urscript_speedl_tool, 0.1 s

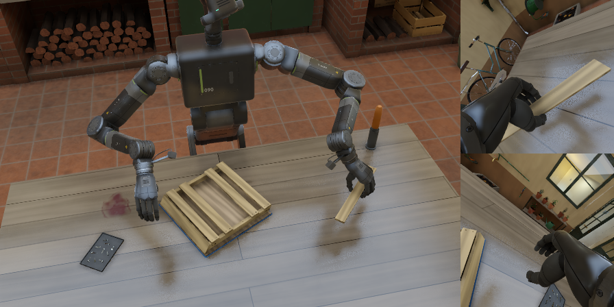R -312 1243 1044, 4 96 -26, 16 -26 -95, 48, tips 15 15 124, 21 78 125, 4 78 126, -12 79 121, -28 81 109. L 419 1303 1166, 1 100 2, -82 -1 58, 31, tips 15 -23 124, 21 -68 125, 4 -69 125, -13 -68 122, -28 -65 109. Base. Camera 1415, -3 68 73, 100 4 0

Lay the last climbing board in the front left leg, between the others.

speedl(in_tool([0.000, 0.000, 0.000, 0.00, 0.00, 0.00]), a=5) # right
rq_move(129) # right
set_thumb([0.000, 0.000, 0.000]) # right
set_index([0.000, 0.000, 0.000]) # right
set_middle([0.000, 0.000, 0.000]) # right
set_ring([0.000, 0.000, 0.000]) # right
set_little([0.000, 0.000, 0.000]) # right
speedl(in_tool([0.144, 0.180, 0.001, 0.00, 0.02, 0.79]), a=5) # left
rq_move(214) # left
set_thumb([0.000, 0.000, 0.000]) # left
set_index([0.000, 0.000, 0.000]) # left
set_middle([0.000, 0.000, 0.000]) # left
set_ring([0.000, 0.000, 0.000]) # left
set_little([0.000, 0.000, 0.000]) # left
set_base([0.000, 0.000, 0.00])
